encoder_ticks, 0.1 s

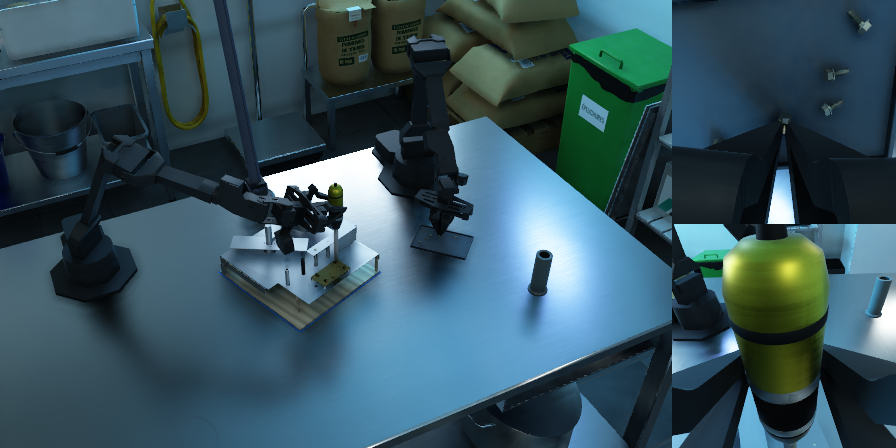R joints 48 27 76 75 46 91, 364 79 237, -8 94 -33, 100 9 0, 34. L joints 16 0 135 0 46 141, 323 398 15, 0 1 -100, -82 -57 0, 2. Camera 1635 -504 1308, -71 32 -63, 42 91 -1
2594,2351,2913,2906,2567,3080,34,2225,2043,3580,2043,2568,3650,2

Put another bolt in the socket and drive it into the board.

2595,2352,2914,2912,2567,3074,29,2225,2043,3580,2043,2568,3650,0
